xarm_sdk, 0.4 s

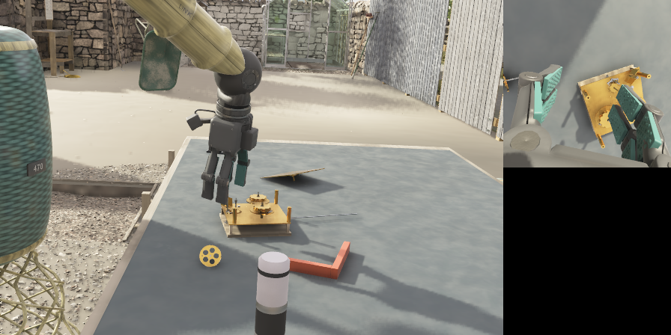R 615 11 110, -13 17 -98, 12 98 16, 74. Camera 923 -986 428, -24 94 -26, 96 26 5
arm.set_servo_cartesian([614.9, 11.4, 110.2, 170.7, -8.4, 174.1])
arm.set_gripper_position(563)

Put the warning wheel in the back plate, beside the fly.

arm.set_servo_cartesian([620.0, -50.2, 108.9, 168.8, -16.6, 149.3])
arm.set_gripper_position(540)
